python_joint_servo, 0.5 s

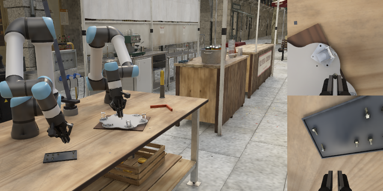R joints -42 0 133 119 72 19, 442 -487 74, 4 38 -92, -89 -41 -20, 8. L joints 41 27 97 135 96 34, 486 -92 100, 20 -3 -98, -12 -99 1, 6. Camera 1423 -1412 576, -49 84 -23, 86 50 -2
right.servo_j([-0.738, 0.001, 2.323, 2.082, 1.257, 0.333])
right.gripper.move(0.008)
left.servo_j([0.715, 0.476, 1.702, 2.355, 1.681, 0.587])
left.gripper.move(0.006)

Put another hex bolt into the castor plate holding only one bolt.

right.servo_j([-0.716, 0.057, 2.365, 2.490, 1.567, 0.170])
right.gripper.move(0.009)
left.servo_j([0.697, 0.508, 1.743, 2.418, 1.708, 0.676])
left.gripper.move(0.000)
